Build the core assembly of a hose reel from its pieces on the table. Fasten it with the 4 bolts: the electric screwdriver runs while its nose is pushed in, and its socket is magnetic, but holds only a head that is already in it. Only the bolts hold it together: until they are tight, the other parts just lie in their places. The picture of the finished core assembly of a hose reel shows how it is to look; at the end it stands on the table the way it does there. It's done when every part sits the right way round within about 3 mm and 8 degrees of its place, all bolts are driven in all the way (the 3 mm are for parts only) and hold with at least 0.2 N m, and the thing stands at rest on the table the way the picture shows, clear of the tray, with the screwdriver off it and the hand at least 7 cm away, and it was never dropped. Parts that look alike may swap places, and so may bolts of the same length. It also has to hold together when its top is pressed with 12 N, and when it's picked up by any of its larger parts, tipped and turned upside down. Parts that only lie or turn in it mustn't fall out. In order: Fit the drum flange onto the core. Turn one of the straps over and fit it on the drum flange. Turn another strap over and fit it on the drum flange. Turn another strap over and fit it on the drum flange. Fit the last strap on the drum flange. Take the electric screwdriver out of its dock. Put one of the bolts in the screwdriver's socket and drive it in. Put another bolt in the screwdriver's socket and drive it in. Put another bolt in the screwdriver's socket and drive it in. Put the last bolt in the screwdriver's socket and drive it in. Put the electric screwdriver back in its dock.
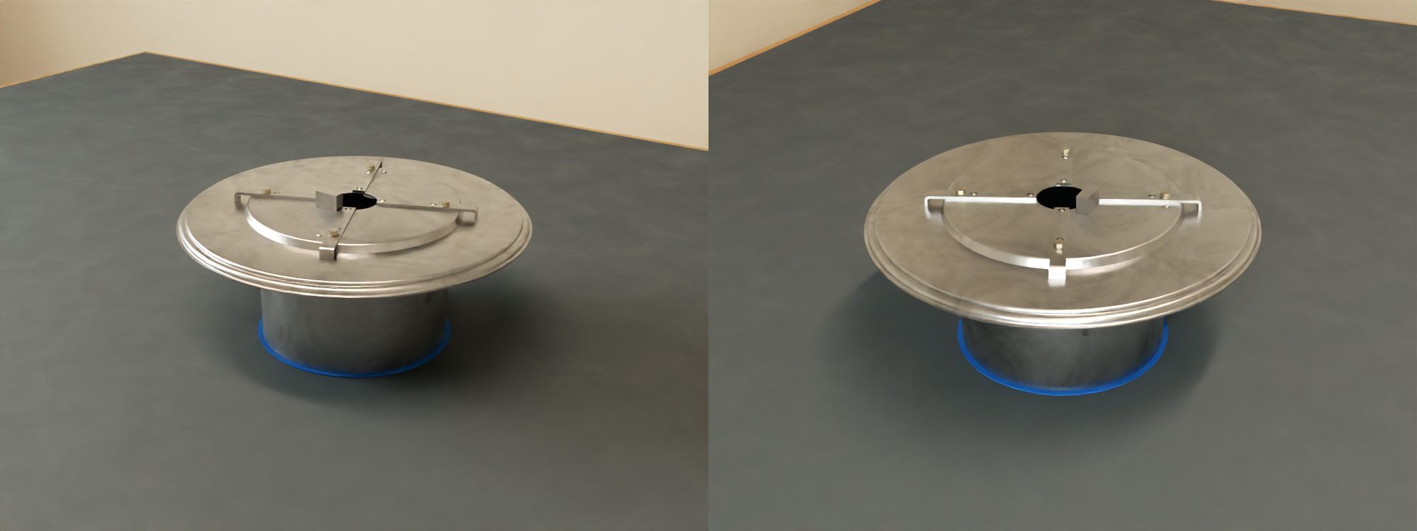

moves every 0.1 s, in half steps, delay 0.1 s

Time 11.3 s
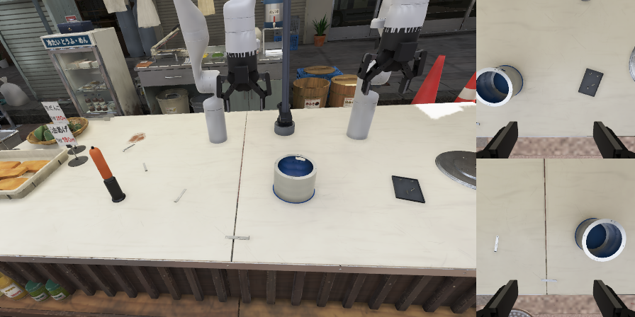C536 R499562403501600500600499492085e459467468 L592556401501600500600499492085e627463471

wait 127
R498502501501504497460 L505504502500496500500
R494508501501510493460 L515510503500486500500
R487518501502522483460 L537520504500468500500
R480530497505534472460 L563532510500450500500
R473538497509544463480 L581538514500436500500
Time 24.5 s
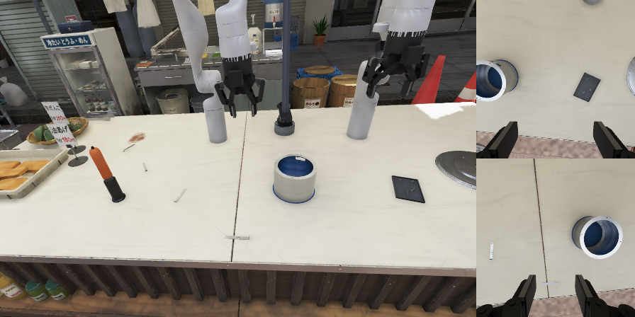C536 R497565403509600501598491481044e457466470 L598559401501600500600499508085e627463472

R471538498513550458500 L588540514498430501500
R468538500518550458500 L588540514500428500500
R470538503520548459500 L587540513500428500500
R472534504519540464500 L590542513500428500500
R479524503513528474500 L595540513500426500500
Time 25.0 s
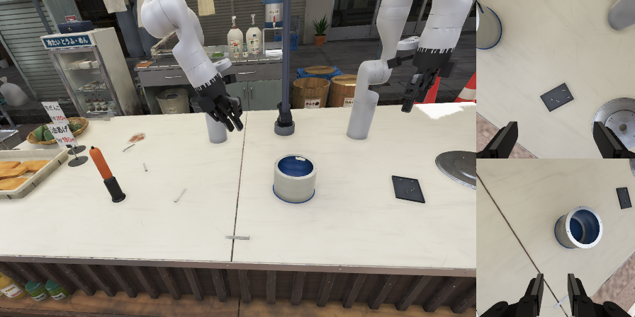C536 R490575404544590503572467440030e447467471 L621570405500600501574499567085e629462478

R488514502509516483500 L596542512500426500500
L595546513499428498500
R498500501502502499500 L593550514499428498500
L594550516499428498500
L594550516500428500500
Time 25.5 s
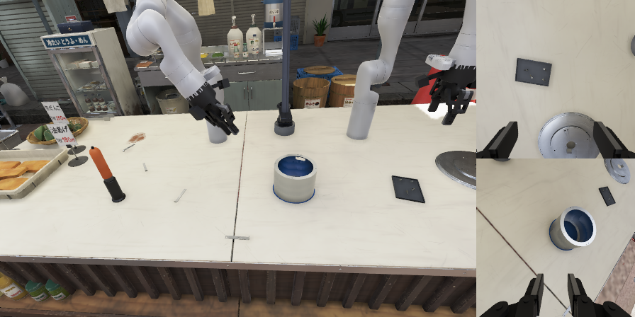C536 R488577404553585503562463431030e442469468 L647583408500600501515499599085e631463475

L589548516500428500500
L588544514499428498500
L590542509499428498500
L592542508499428498500
L593544510499428498500
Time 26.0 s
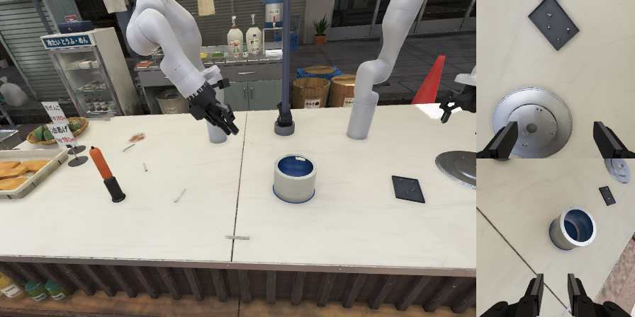C536 R488577404553585503562463431030e442469469 L671595412499600501450499586085e636465463

L591546511499428498500
L589548512500428500500
L587546511500428500500
L587544511499430498500
L575538511499440498500
